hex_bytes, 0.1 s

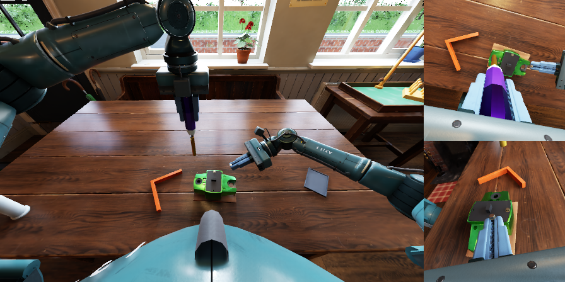R 81 424 320, -87 44 -22, -23 3 97, 3. L -62 216 332, 1 100 0, 100 -1 2, 28. Base. Head 0 43. Camera 535, 0 68 73, 100 0 0

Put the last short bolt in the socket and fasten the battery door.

89685A8FF81C9007DDFFF800800800800800800FD4800800800800800
